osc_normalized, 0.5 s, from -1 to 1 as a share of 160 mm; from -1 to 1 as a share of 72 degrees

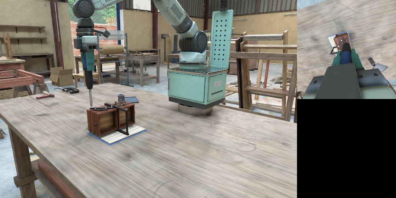R 580 -140 288, 0 1 -100, -5 -100 -1, 31. Camera 1030 668 389, -68 -69 -26, -71 70 -1

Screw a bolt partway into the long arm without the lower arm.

[-0.008, -0.008, -0.018, -0.006, -0.003, -0.056, 0.99]
